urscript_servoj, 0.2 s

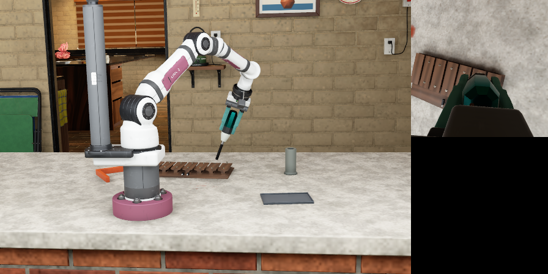R joints 36 49 67 10 75 -71, 493 -211 155, 31 35 -88, 7 -94 -35, 33. Camera -1460 -347 487, 98 11 -18, 11 -99 -2
servoj([0.6200, 0.8515, 1.1707, 0.1791, 1.3164, -1.2471])
rq_move(149)

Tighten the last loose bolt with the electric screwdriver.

servoj([0.5641, 0.7637, 1.2686, 0.1238, 1.1641, -1.0535])
rq_move(254)
